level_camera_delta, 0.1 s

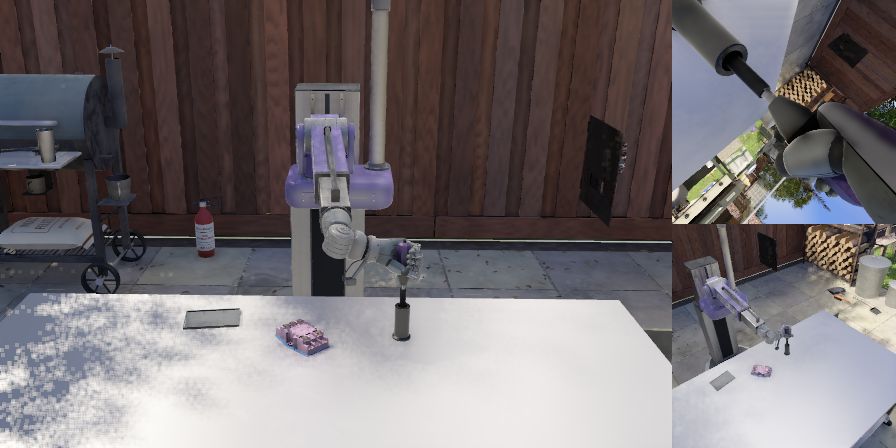R 222 679 1493, 87 15 -47, 41 31 86, 0, tips 37 65 102, 19 31 76, 5 29 74, -8 26 70, -21 27 70. Base. Camera 877, 0 35 94, 100 0 0

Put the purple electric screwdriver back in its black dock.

R500510501500500501500t497508495i500500480m500499496r500503482l503500482 B500500500
